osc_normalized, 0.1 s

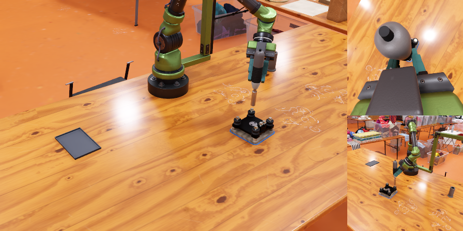R 376 104 180, 40 -50 -77, -79 -62 0, 33. Camera 1199 -852 815, -68 50 -54, 59 81 1

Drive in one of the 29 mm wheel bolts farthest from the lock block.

[0.000, 0.000, -0.016, 0.000, 0.000, 0.000, 1.00]
